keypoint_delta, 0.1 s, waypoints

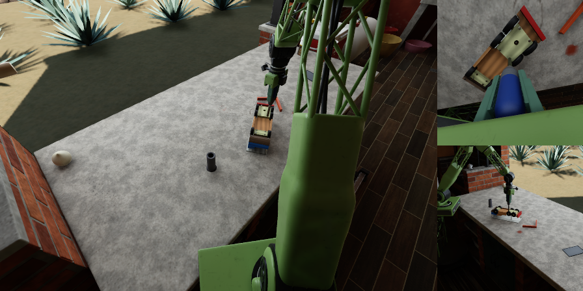R 255 544 789, 3 100 -4, 70 1 71, 32. Base. Head -8 48. Camera 739, 0 74 67, 100 0 0

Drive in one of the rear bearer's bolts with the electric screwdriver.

R500503501523501523477500477 B500500500 E505500
